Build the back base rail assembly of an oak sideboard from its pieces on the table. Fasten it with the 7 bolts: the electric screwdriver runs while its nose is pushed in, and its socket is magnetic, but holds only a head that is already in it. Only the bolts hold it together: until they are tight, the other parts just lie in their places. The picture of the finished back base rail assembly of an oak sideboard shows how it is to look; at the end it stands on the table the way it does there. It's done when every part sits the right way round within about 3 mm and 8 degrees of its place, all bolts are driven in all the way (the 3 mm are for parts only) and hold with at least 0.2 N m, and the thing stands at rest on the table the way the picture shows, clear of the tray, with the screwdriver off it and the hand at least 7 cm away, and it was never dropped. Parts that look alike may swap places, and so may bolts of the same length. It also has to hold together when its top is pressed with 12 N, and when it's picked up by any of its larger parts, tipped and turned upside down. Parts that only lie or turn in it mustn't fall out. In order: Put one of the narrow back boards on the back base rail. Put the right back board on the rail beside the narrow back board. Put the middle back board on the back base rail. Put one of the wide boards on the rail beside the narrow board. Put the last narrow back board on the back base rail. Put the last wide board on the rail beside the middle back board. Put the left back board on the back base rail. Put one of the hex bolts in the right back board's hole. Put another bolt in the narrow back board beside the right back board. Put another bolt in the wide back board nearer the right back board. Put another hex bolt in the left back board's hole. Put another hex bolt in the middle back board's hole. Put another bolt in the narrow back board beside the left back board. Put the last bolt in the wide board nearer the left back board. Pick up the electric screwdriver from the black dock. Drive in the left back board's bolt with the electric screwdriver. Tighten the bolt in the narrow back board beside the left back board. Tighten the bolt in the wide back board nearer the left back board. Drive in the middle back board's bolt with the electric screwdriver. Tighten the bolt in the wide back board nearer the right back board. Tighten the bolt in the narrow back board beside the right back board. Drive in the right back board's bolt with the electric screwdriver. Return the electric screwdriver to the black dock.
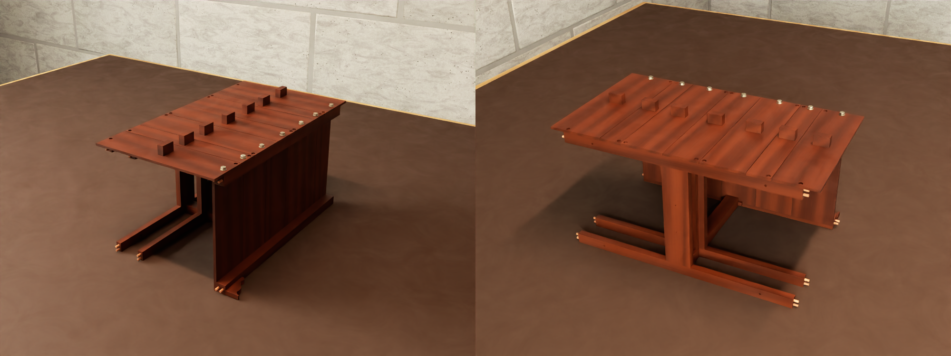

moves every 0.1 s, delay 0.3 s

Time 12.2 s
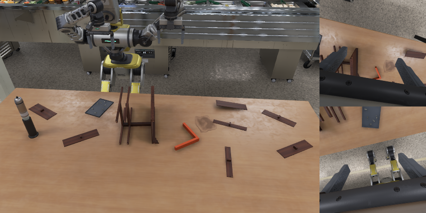C538 R423646568500600500401500510110e368623601 L515638565500600500600500490110e526614630

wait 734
L501500500
L505499501499499500500
L510497503498498501500
L516496505497497501500
L521496506496495501500e507503512
L525496508495494502500
L529496510495494502500e511506516
L534497512495494503500
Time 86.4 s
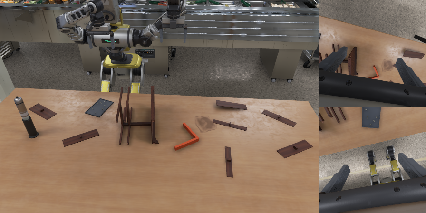C538 R423646568500600500401500510110e368623601 L521637567499600497600501494110e529616633

L538499513494493503500e513510519
L540502515494492504500
L541505517494492505500e515516520
L542510518494492505500
L541514518494493505500e515522519
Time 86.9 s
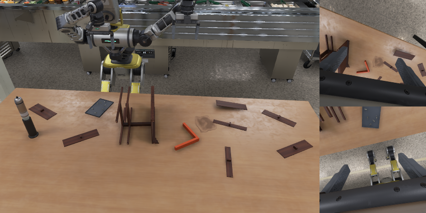C538 R423646568500600500401500510110e368623601 L539636573495599486600506506110e536621643

L540519516494493506500
L538523514495494506500e514526513
L535528512496495507500
L530531508496496507500e512530507
L525535503496497506500
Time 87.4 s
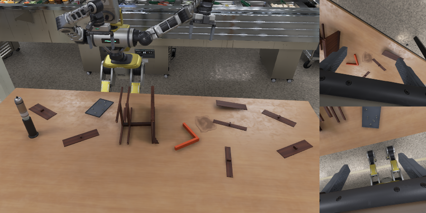C538 R423646568500600500401500510110e368623601 L561643583487595473597519518110e545634652

L520536499497499506500
L515535493497501506500e507528492
L510534488498502505500e505527488
L505532484498503504500e504525485
L500528480498504503500e502522483
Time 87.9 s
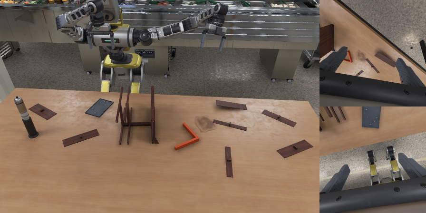C538 R423646568500600500401500510110e368623601 L575662585476590465592533521110e550651652

L496524477498505501500
L494520474499506500500
L492514473499506499500
L489510472498506498500e497509477
L489504473498506497500e496502480
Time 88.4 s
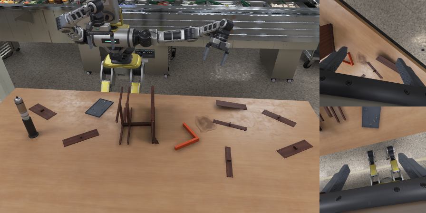C538 R423646568500600500401500510110e368624601 L576677575468587463591539512110e551662642

Re500501500 L489500474498506497500e495498479
L489497475498506496500
L488490475497507495500
L488486476497506494500e494489481
L491490481498504494500
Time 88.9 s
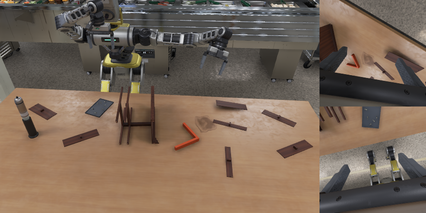C538 R423646568500600500401500510110e368624601 L571682561467587465593536501110e549665631

L494491485498504495500
L494491488498503496500e495493491
L495491491499502497500
L497491494499502497500
L497494495
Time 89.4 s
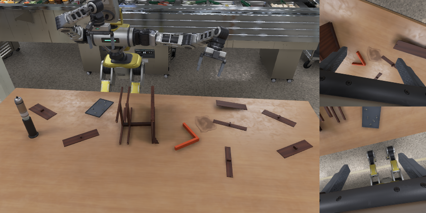C538 R423646568500600500401500510110e368624601 L566676550472589464596526490110e546661623

L499498497
L500500499500500499500
L500500500
hold
hold
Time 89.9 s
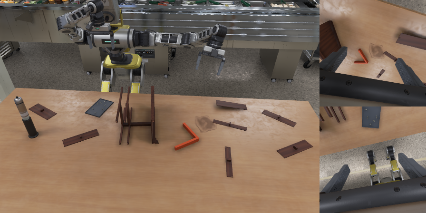C538 R423646568500600500401500510110e369624601 L564673547474590464597522488110e545659620

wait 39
L498500499
L494499498
L487499497
L480498496
L472497494
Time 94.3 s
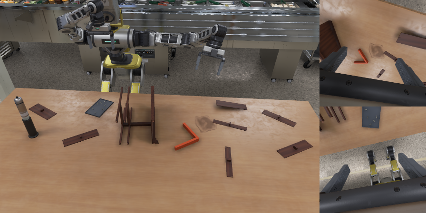C538 R423646568500600500401500510110e369624601 L563673547475590464597522487110e545659620

L465496493
L461496492
L461496492
L464496492
L470496493
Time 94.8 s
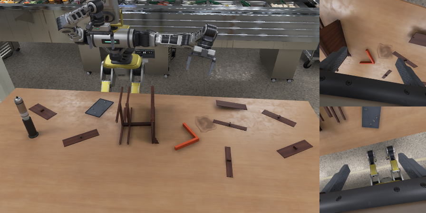C538 R423646568500600500401500510110e369624601 L547671543476590464597521488110e546661622

L477496494
L485498496
L492499498
hold
hold
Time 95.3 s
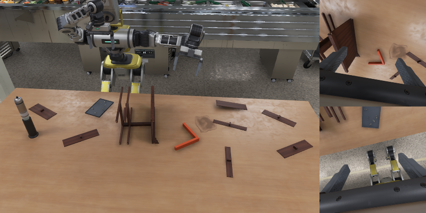C538 R423646568500600500401500510110e369624601 L532669540475590464597522488110e544661619

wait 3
L501500500 B500500502
R503500500500499500500 L504500503 B500500510
R508500500500498500500 L510500508500498500500 B500500521
R513500501500497500500 L516500514500496500500 B500500531
R516500501500496500500 L518500517500496500500 B500500541
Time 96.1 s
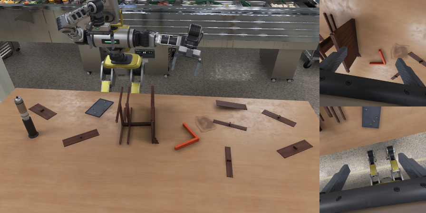C538 R424646568500600500400500510110e370624601 L532669540475590464597522488110e545661620

R516500502500495500500e516497505 L518500519500496500500 B500500550
R515500503500495500500 L517501519500496501500 B500500558
R513500503499496500500 L515500518500496501500 B500500565
R512500503500497500500 L512500517500496500500 B500500571
R510500503500497500500 L509500515500497499500 B500500575
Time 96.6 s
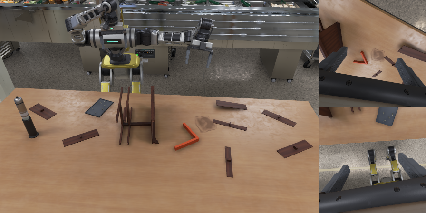C538 R446646571500600501401500487110e390623596 L558669567484590459597522509110e553663650

R507500503 L506500512500498500500 B500500577
R505500503500499500500 L503499508500498500500 B500500578
R503500502500499500500 L502499505 B500500578
B500500576
R499500499 L499500499 B500500573
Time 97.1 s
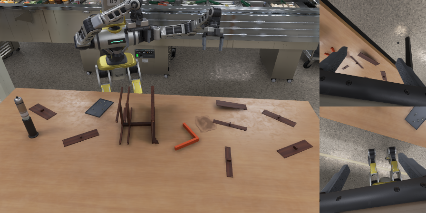C538 R477646584499600500410500456110e417624593 L584669617498590456588522541110e552664694

R497500498500501499500 L498500494500501500500 B500500568
R496500496500502499500 L499500490500502500500 B500500562
R494500493500502500500 L499500486500503500500 B500500555
R493500492500503500500 L499500483500503500500 B500500547
R492500491500504500500 L500500480500503500500 B500500537
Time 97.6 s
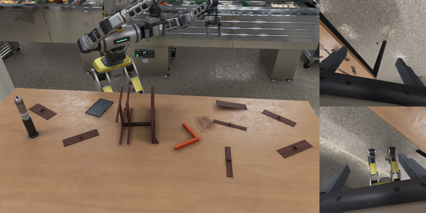C538 R498646602500600500426500433110e436624592 L592669663510590457574522564110e542663726

R491500489500504500500 L501500477500504500500 B500500526
R491500487500504500500 L501501474500504500500e507495485 B500500516
R490500487500504500500 L500500473501504500500 B501500508
R491500490500504500500 L500499478500504500500 B506500508
R497500495 L500500490500502500500 B514500517
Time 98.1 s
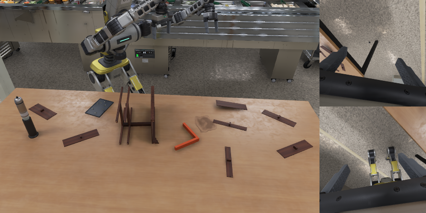C538 R504646608500600500432500427110e442624588 L592669677514589457569522569110e537662734

R504501503501498501500e502497503 L501501508500498500500 B525501530
R509501511500496501500 L500501522500496500500 B534501542
R510500514500495500500 L498501527500496500500 B543502553
R508500513500495500500 L495501527500496500500 B549503561
R507500511500496500500 L495501524500496500500 B554503568
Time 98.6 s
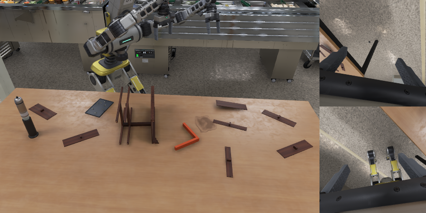C538 R512646606500600500435500424110e456623583 L597669680516590459565522573110e539661737

R505501511500497500500 L494501519500496500500 B558504572
R503500508500497500500 L494500514500497500500 B561504575
R503500506 L496500510500498501500 B561504576
R501500504500499500500 L497500506 B560504575
L499500501 B557504572
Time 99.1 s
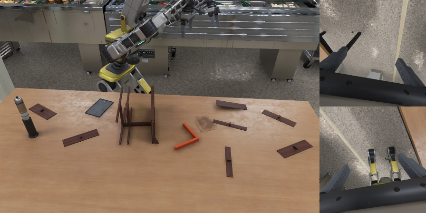C538 R549646619499600500463500407110e502624582 L606669716529589466538522590110e534663751

R500500498 L503500497500501500500 B553504567
R500500495500502499500 L506500493500502500500 B548503560
R500500492500503499500 L509500489500502500500 B541502551
R500500489500504500500 L513500485500503500500 B533501540
R499500487500504500500 L515499483500504500500 B523501529
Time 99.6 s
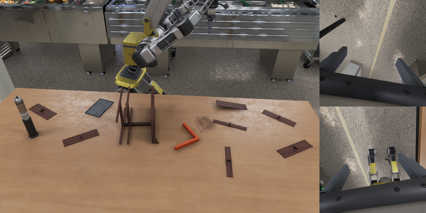C538 R583646636499600500491500400110e546624587 L611669745537590475512522597110e533663758

R500499484500505500500 L518499481500505500500 B513501518
R500499483500505500500 L519499479500505499500 B506500505
R500499481500505500500 L521500476500505499500 B509499490
R500500478500506500500 L523500472500506500500 B521499475
R501501476501507500500 L526501469501507500500 B536499460
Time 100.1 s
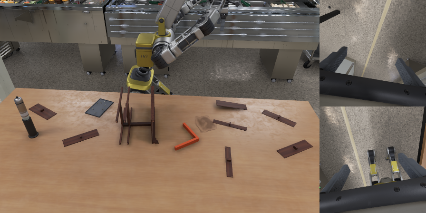C538 R596646640500600499495499400110e563624584 L619669749537590476508522597110e541662757

R501501478501506501500e497498478 L525501470501507500500 B548498448
R499501481500506501500 L520500472500506500500 B556497440
R498500485500505500500 L514500476500504500500 B560497435
R497500489500503500500 L509500483500503500500 B561496432
R497500493 L504500490500502500500 B559496434
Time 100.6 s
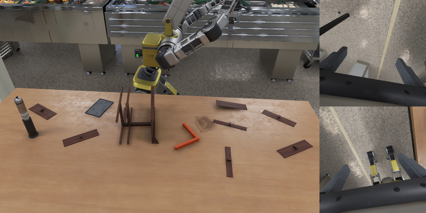C538 R611646612500600500470500404110e572624559 L661669712531590468532522592110e592660736

R499500498 L500499497 B554497440
R501499504 L497500507500498500500 B546498449
R503499509500497500500 L495499517500497499500 B535498461
R505499513500495500500 L493499525500496499500 B522499475
R507499517499495500500 L492499531500494500500 B508500490
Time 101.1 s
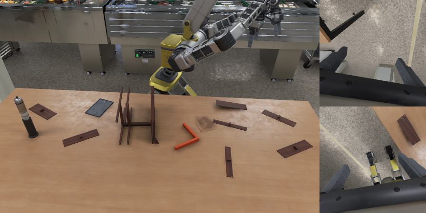C538 R632646574500600500445500417110e581624534 L708669656520590461557522579110e645659701

R508499519499494500500 L492499534499494500500
R507499516500495500500 L492499529499495500500
R505500509500497500500 L495500516
L499501506
L500500502
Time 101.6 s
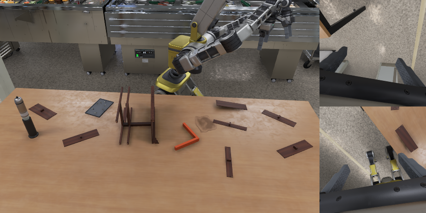C538 R639645572499600500447500415110e586624538 L713669657522589461554522581110e647661704

R500500500
hold
L500500500500499500500
hold
L500500500500500500500
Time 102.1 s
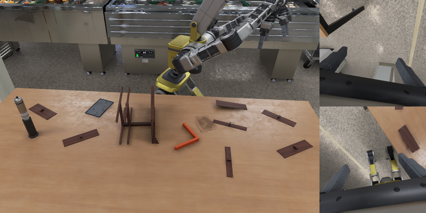C538 R640646574499600500449500414110e587624539 L712669660522590461553522582110e646661704

hold
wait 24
R499501498500500500489
R497503494
R494506487500499500486e490497485
R490510478500498500500e482494476
